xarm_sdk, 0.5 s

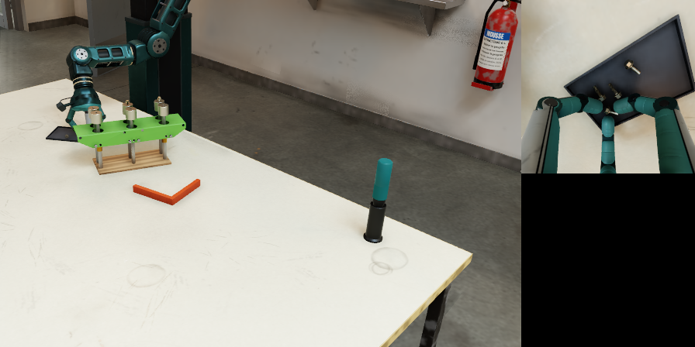R 49 -456 764, 0 0 -100, -89 45 0, 19, tips 0 -18 136, 15 9 136, -15 9 136. Base. Camera 1596 -1465 1572, -56 69 -46, 76 65 5
arm.set_servo_cartesian([49.4, -456.0, 763.7, -179.9, 0.1, -116.5])
arm.set_gripper_position(108)
arm.move_thumb(0.0, -17.7, 136.2)
arm.move_index(15.3, 8.8, 136.3)
arm.move_middle(-15.3, 8.8, 136.0)
base.move(0.0, 0.0, 0.0)

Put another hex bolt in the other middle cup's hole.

arm.set_servo_cartesian([50.1, -455.1, 758.4, -179.9, 0.1, -116.5])
arm.set_gripper_position(109)
arm.move_thumb(0.0, -18.0, 136.3)
arm.move_index(14.6, 8.3, 136.3)
arm.move_middle(-14.3, 8.3, 136.9)
